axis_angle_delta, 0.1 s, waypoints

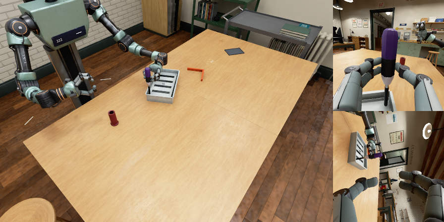R 584 -155 276, 35 94 4, 11 -8 99, 40, tips 0 -29 129, 12 28 131, -12 28 131. L 664 148 169, 33 -94 2, -94 -33 1, 24, tips 0 20 146, 12 -21 146, -12 -21 146. Base. Camera 1371 -516 877, -45 53 -72, 77 64 -1

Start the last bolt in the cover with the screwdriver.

right position: 0.0 -0.1 0.0; gripper: 4.2; thumb: 0.0 0.0 0.1; index: 0.0 0.0 0.0; middle: 0.0 0.0 0.0
left position: 0.1 0.0 0.1; rotation: -0.03 0.84 0.54 0.7; gripper: 0.9; thumb: 0.0 -2.3 -1.0; index: 0.0 1.8 -0.6; middle: 0.0 1.8 -0.6
base: 0.0 0.0 0.0
